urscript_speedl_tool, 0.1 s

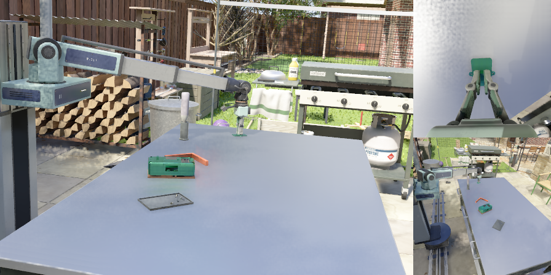R 197 534 2472, 1 100 0, -31 0 95, 7. Base. Camera 555, 1 23 97, 100 -5 0

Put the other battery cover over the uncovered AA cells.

speedl(in_tool([0.006, -0.013, -0.071, 0.00, 0.00, 0.05]), a=5)
rq_move(255)
set_base([0.000, 0.000, 0.00])
